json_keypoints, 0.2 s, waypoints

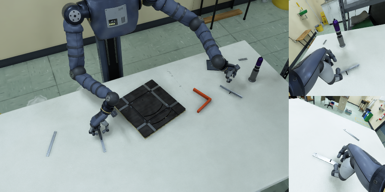R 557 -292 30, 31 -2 -95, -10 -100 -1, 12, tips 17 27 106, 17 66 107, 6 43 74, -10 40 66, -21 39 59. L 565 548 106, 28 14 -95, 44 -90 -1, 13, tips 17 -27 107, 17 -67 108, 6 -43 74, -9 -40 66, -21 -39 60. Base. Camera 1427 -424 1369, -58 27 -77, 41 91 0
{"right": {"points": [519.5, -289.4, 144.4, 558.2, -276.1, 30.4, 555.2, -308.4, 30.2], "thumb": [17.1, 27.4, 106.1], "index": [17.4, 66.2, 107.3], "middle": [6.0, 43.4, 74.0], "ring": [-9.8, 40.1, 66.0], "little": [-21.3, 39.2, 59.3]}, "left": {"points": [531.7, 530.5, 220.2, 572.0, 533.1, 106.1, 557.4, 562.4, 106.3], "thumb": [17.5, -27.1, 106.5], "index": [17.2, -66.5, 108.1], "middle": [6.5, -43.3, 74.1], "ring": [-9.5, -40.0, 65.7], "little": [-21.2, -38.9, 59.8]}, "base": [0.0, 0.0, 0.000]}

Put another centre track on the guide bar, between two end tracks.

{"right": {"points": [524.5, -288.5, 141.2, 563.3, -277.5, 27.0, 560.2, -309.7, 27.4], "thumb": [17.1, 27.2, 106.2], "index": [16.9, 66.3, 107.3], "middle": [6.0, 43.4, 74.1], "ring": [-9.8, 40.1, 66.1], "little": [-21.4, 39.2, 59.7]}, "left": {"points": [531.7, 530.4, 220.3, 572.0, 532.9, 106.1, 557.4, 562.3, 106.3], "thumb": [17.0, -27.0, 107.0], "index": [17.0, -66.5, 108.0], "middle": [6.5, -43.3, 74.2], "ring": [-9.5, -40.0, 65.6], "little": [-21.3, -39.0, 59.5]}}
